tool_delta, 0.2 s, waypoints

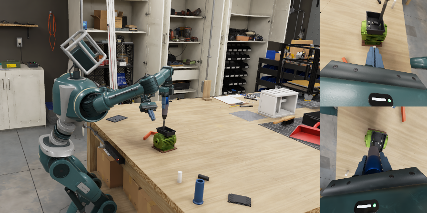R 60 516 1800, 0 100 0, 44 0 90, 35. L -8 647 1943, 39 58 -71, -88 0 -48, 2. Base. Camera 795, 2 28 96, 100 -6 0

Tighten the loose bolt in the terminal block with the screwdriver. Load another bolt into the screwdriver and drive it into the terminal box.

R500501488500500500465 L500500500500500500499
